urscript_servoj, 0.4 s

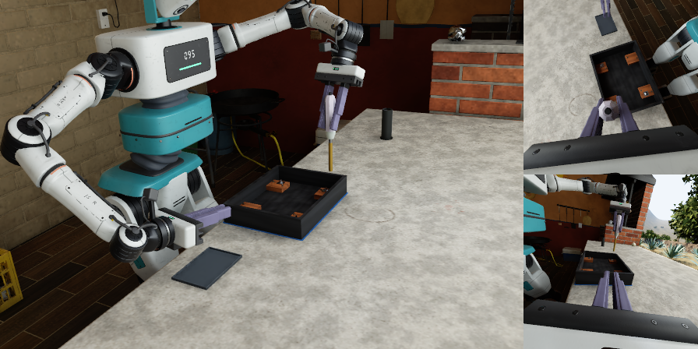R joints 46 74 -84 80 0 71 -128, 415 -277 114, 21 97 -13, 98 -21 0, 9. L joints 111 36 -114 82 -49 69 115, 515 115 222, -7 -42 -90, -98 18 0, 28. Torso joints 342. Base. Camera 1050 -1151 637, -48 80 -38, 87 49 -5
servoj([0.8029, 1.2965, -1.4698, 1.3884, -0.0064, 1.2320, -2.2298]) # right
rq_move(238) # right
servoj([1.9362, 0.6214, -1.9836, 1.4330, -0.8486, 1.2107, 2.0152]) # left
rq_move(199) # left
set_torso([0.342])
set_base([0.000, 0.000, 0.0000])

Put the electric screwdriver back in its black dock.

servoj([0.8038, 1.2983, -1.4694, 1.3917, -0.0069, 1.2303, -2.2278]) # right
rq_move(236) # right
servoj([2.0561, 0.7891, -2.0504, 1.4978, -0.8539, 1.2254, 2.1283]) # left
rq_move(255) # left
set_torso([0.341])
set_base([0.000, 0.000, -0.0002])
